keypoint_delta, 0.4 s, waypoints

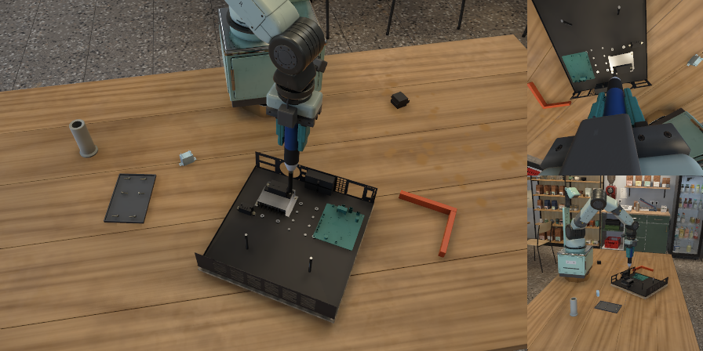R 44 665 654, 0 100 1, -92 -1 40, 33. Camera 892, -2 76 64, 100 2 0

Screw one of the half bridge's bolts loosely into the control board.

R499501500472500519528500480
